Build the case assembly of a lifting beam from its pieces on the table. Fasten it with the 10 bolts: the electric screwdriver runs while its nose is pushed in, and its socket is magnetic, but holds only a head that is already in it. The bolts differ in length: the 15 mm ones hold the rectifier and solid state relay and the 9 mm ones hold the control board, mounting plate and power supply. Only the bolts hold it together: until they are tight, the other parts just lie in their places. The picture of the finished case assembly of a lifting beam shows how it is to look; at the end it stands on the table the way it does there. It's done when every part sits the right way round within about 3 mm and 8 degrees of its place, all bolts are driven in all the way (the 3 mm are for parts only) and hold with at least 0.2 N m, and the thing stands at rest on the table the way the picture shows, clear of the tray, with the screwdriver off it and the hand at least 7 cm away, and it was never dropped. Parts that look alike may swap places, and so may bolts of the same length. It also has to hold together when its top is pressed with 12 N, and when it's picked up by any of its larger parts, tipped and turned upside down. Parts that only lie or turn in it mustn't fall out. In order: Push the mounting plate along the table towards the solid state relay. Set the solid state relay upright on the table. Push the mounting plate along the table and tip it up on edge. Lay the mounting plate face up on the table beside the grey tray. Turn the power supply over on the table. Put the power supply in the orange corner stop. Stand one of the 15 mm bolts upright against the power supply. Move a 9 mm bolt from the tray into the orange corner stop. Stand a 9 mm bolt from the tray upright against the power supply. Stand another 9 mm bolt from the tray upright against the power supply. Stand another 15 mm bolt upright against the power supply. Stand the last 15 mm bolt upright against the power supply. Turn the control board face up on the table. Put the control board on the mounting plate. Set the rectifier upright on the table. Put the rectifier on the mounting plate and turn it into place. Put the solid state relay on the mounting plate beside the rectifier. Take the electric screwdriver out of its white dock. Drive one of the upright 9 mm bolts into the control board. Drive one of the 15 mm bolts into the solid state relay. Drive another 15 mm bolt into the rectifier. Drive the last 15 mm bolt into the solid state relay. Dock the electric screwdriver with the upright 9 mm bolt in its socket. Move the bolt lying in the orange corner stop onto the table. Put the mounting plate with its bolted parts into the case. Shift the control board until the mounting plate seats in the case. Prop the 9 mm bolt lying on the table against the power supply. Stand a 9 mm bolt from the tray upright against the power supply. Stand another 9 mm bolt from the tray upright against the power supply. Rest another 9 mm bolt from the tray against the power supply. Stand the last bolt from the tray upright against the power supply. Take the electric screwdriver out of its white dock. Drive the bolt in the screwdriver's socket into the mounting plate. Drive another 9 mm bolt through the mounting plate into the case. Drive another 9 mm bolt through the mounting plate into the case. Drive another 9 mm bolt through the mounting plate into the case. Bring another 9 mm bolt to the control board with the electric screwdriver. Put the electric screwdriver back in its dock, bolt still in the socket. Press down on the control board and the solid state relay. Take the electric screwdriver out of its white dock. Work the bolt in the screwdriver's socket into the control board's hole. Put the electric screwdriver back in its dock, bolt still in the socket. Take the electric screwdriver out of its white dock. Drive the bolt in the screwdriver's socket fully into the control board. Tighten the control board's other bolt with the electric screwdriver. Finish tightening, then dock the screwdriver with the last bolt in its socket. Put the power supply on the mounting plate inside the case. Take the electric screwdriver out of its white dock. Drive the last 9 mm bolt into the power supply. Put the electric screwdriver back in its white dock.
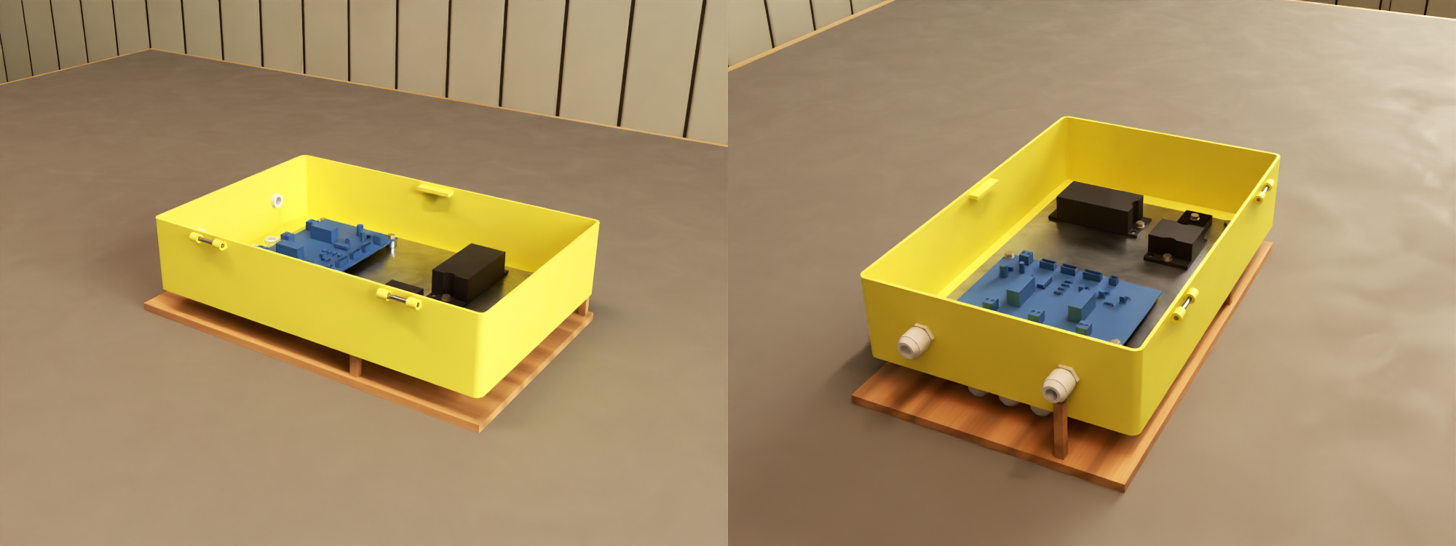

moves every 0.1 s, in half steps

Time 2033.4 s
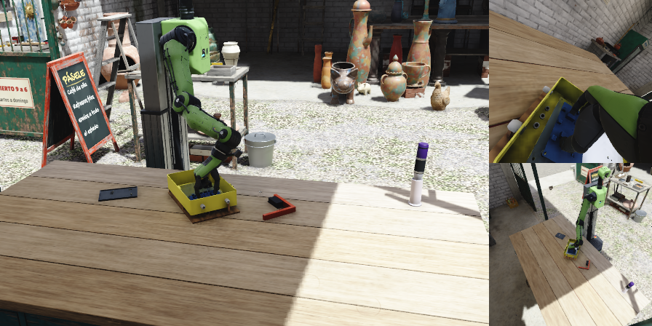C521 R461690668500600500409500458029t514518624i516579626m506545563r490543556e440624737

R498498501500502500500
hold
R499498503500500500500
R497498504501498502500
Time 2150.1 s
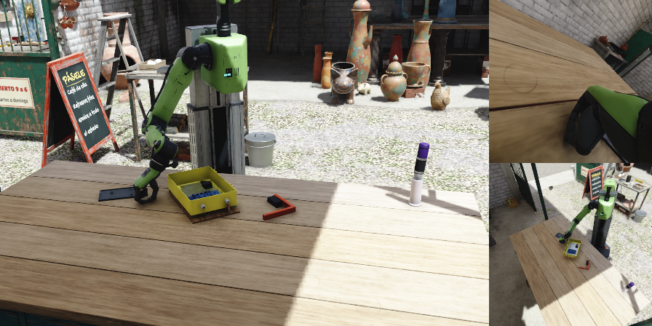C521 R402705682501600500414500450000t518541606i519554607m507545566r490542559e399655767

hold
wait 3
Ri500499500
Rt500499500i500501500
hold
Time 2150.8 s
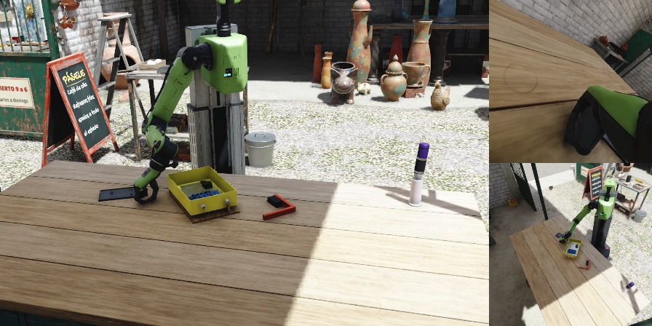C521 R402705682501600499414500450000t518540606i519554607m507545566r490542559e399655767

hold
Rt500499500i500501500m500499503r500499503
Rt500499501i500501501m500498504r500499505
Rt500498501m500500503r500499505
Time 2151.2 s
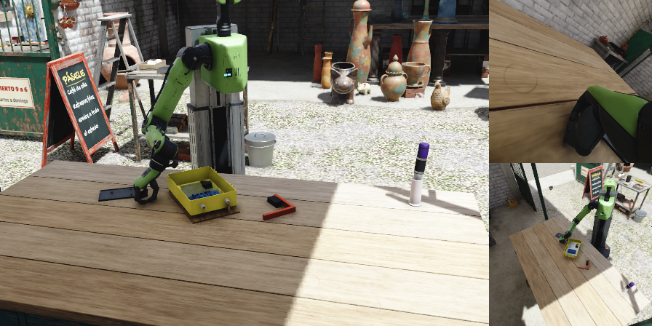C521 R402705682501600499414500450000t518539606i519555607m507543569r490541563e399655767

Rt499497501i499503501m500500502r500499504
Rm500500502
Rm500500502
Rm500500502
Rm500500502
Rm500500502
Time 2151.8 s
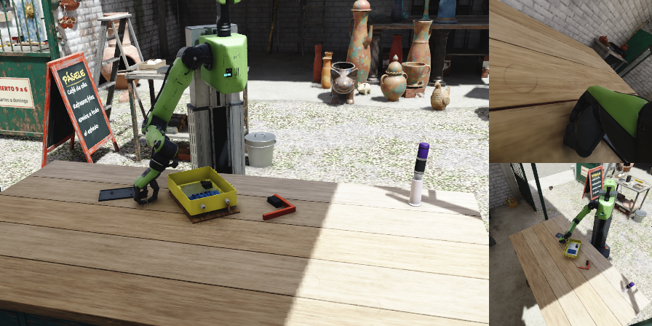C521 R402705682501600499414500450000t517536607i518558608m507543573r490540566e399655767

Rm500500502
hold
Rt500498500i500502500
R500496500
R501490502
R499484512499500503500
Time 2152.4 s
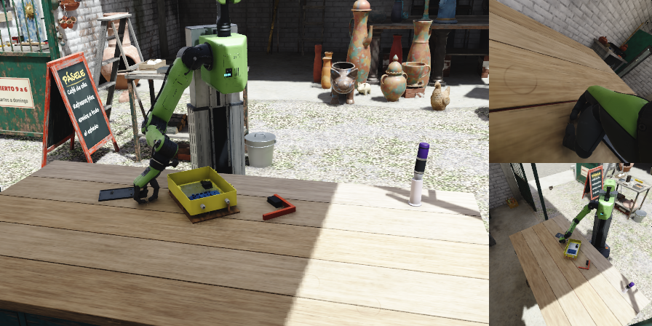C521 R402704683500600499414500450002t517534607i518560608m507543574r490540566e399655767

R495482522500502504500
R496486520
hold
hold
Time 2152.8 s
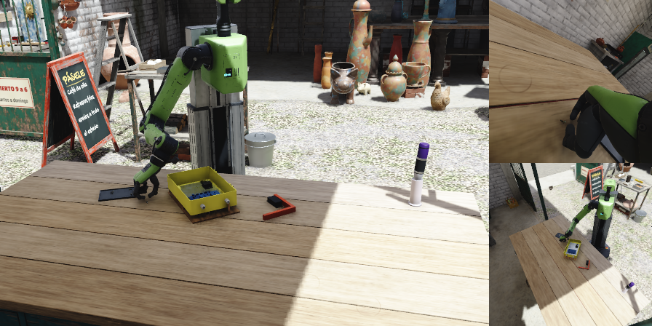C521 R401702686498600499413498451003t517534607i518560608m507543574r490540566e396655769

hold
hold
hold
hold
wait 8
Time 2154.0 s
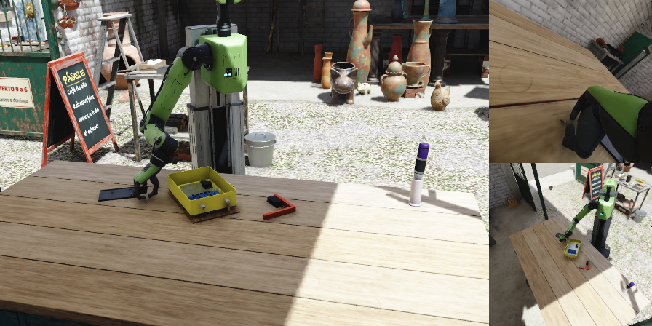C521 R401702686498600499413498451003t517534607i518560608m507543574r490540566e397655769

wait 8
R500498500
R500496500
R500494500
R500490500501500502500
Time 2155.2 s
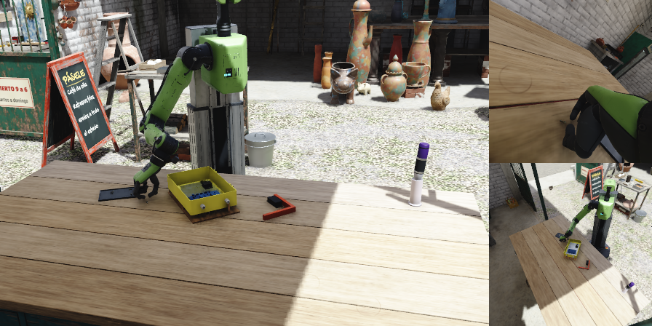C521 R401701686498600499413498451003t517534607i518560608m507543574r490540566e396654768

R500486500
R500484500
R502486499498500501500
R500490500
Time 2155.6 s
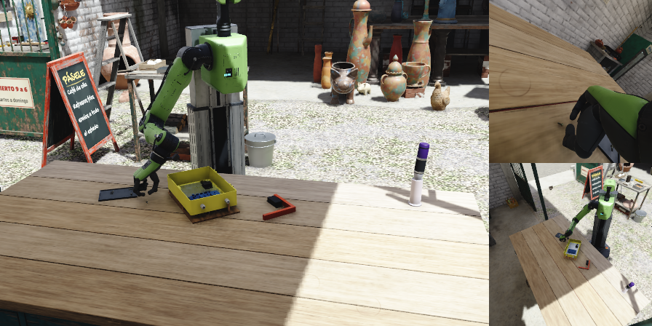C521 R401698685497600499413497451003t517534607i518560608m507543574r490540566e396654768

hold
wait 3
Rt500499500
Rt501495505i499505507m499500506
Rt501484515i497520516m498506525
